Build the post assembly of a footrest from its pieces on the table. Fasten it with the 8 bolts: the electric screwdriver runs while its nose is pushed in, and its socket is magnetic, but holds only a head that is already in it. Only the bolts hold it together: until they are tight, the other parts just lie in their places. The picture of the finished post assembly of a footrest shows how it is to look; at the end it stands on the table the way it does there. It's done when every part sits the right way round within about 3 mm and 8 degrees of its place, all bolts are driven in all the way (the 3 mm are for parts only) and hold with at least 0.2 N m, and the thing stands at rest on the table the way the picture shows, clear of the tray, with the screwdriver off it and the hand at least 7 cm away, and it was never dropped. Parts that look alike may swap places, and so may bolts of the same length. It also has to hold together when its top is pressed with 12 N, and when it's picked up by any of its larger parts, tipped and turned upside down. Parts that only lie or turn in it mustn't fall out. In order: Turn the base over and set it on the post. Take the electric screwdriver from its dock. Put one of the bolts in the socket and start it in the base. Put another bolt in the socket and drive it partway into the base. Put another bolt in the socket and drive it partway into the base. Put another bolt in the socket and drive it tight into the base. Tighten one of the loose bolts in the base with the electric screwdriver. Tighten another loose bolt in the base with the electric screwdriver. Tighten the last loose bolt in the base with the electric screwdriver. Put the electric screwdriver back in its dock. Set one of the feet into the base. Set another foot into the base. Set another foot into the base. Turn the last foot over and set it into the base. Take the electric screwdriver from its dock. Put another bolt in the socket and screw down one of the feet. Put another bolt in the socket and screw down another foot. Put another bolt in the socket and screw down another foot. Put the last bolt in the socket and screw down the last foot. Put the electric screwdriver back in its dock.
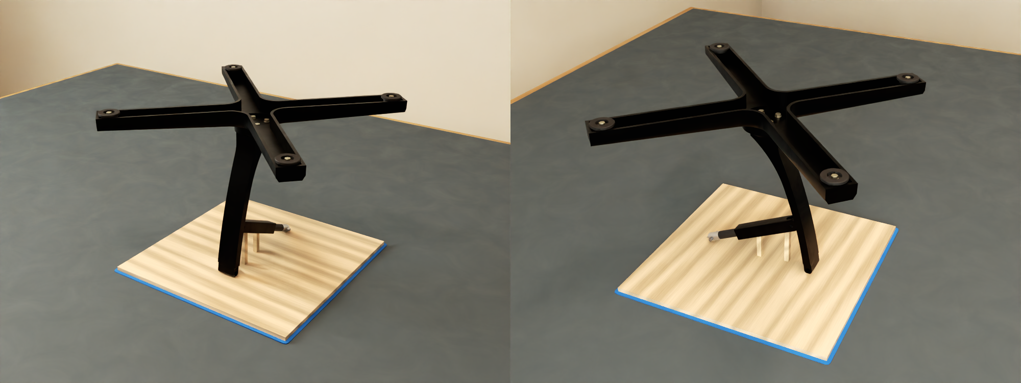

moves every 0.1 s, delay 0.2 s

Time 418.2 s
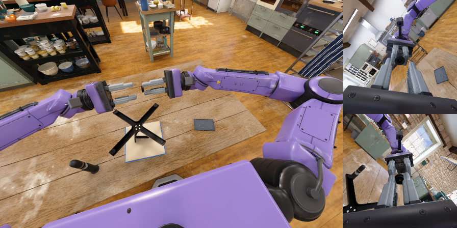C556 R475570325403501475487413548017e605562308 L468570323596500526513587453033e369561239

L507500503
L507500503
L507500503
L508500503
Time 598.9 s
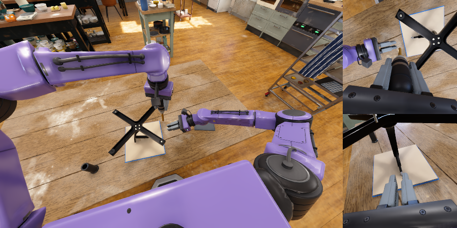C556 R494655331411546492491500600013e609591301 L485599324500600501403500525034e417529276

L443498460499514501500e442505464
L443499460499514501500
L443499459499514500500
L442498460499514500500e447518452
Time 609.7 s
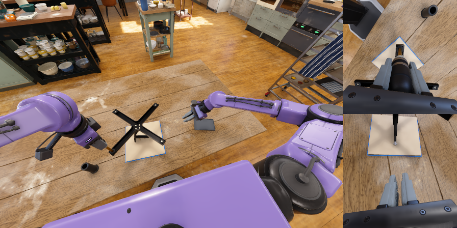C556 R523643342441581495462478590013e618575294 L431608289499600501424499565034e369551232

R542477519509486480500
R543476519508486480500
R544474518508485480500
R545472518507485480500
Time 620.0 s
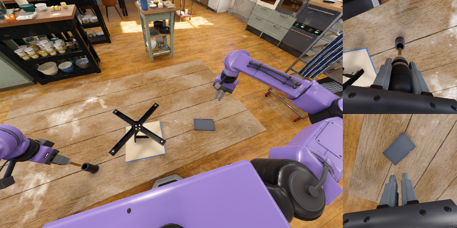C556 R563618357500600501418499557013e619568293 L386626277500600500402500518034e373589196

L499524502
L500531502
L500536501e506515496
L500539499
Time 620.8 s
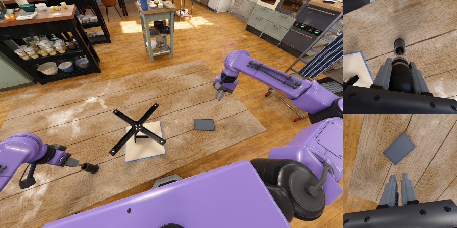C556 R563618357500600501418499557013e619568293 L386646278499600500402499518034e375595194

L501521500
L501513501
L500507501
hold
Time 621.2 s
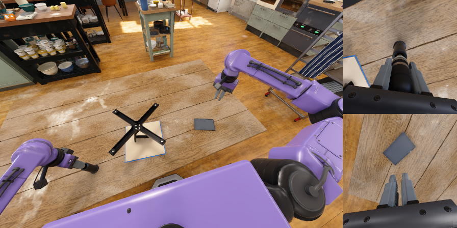C556 R563618357500600501418499557013e619568293 L386653278500600500402500518034e376598194

hold
hold
hold
hold
hold
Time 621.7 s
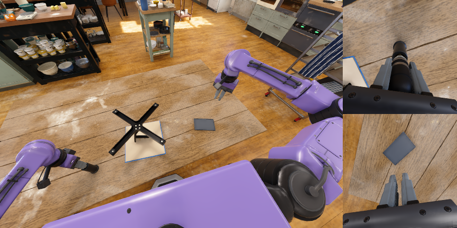C556 R563618357500600501418499557013e619568293 L386655278500600500402500518034e376598194

L501501500
L500503500
L500504499
L500504499
L500505499
L500505500e502505500
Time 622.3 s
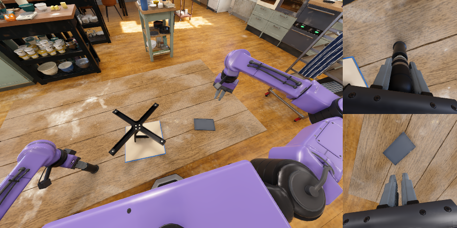C556 R563618357500600501418499557013e619568293 L386656278500600500402500518034e376598194

L500504500
L500499500
hold
hold
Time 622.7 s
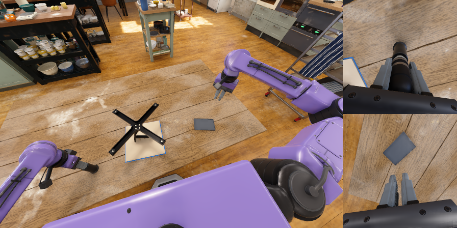C556 R563618357500600501418499557013e618568293 L386657278500600501402500518034e377599194

hold
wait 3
L500499500500500500536
L500500500
hold
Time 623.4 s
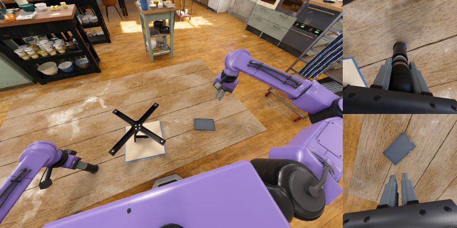C556 R563618357500600501418499557013e618568293 L386657278500600500402500518034e377599194

hold
hold
hold
hold
hold
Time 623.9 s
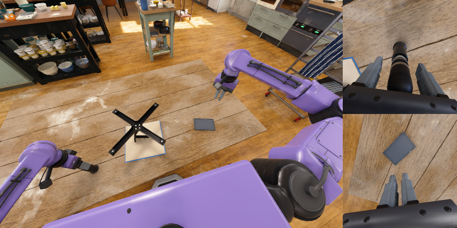C556 R563618357500600501418499557013e618568293 L386657278500600500402500518070e377599194

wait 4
L500499500
L500492500
L499482500
L499469500
L500458499
L500451500
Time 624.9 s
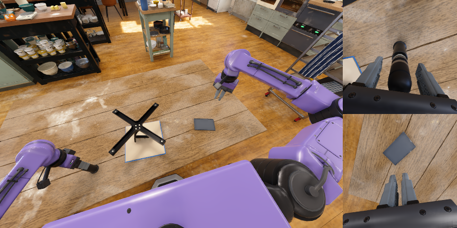C556 R563618357500600501418499557013e618568293 L386650278500600501402500518070e376597194

L500448500
L500451500e493485506
L500456500
L501465500
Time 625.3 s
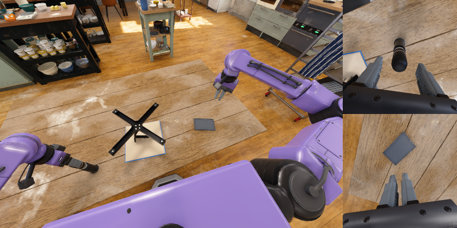C556 R563618357500600501418499557013e618568293 L386636278500600501402499518070e374592195

L500475500
L500485500
hold
L500497500
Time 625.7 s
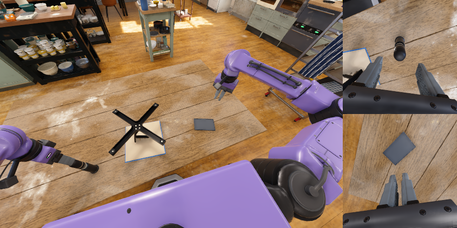C556 R563618357500600501418499557013e618568293 L386627278500600501402499518070e372589196

hold
hold
hold
hold
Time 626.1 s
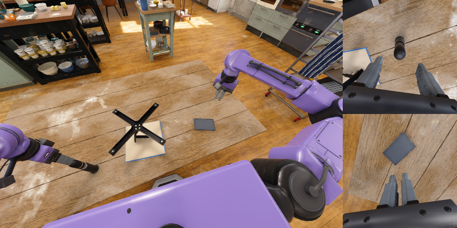C556 R563618357500600501418499557013e618568293 L386626278500600500402500518070e372588197

hold
hold
hold
hold
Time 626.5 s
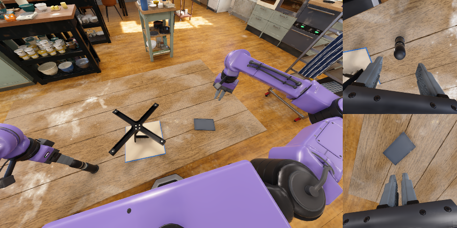C556 R563618357500600501418499557013e618568293 L386626278500600500402500518070e372588197

hold
hold
hold
hold
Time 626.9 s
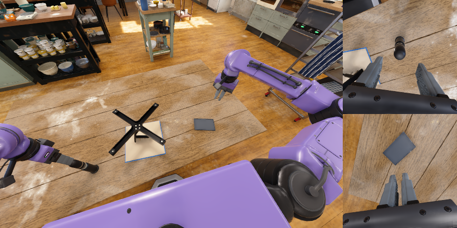C556 R563618357500600501418499557013e618568293 L386626278500600500402500518070e372588197

done
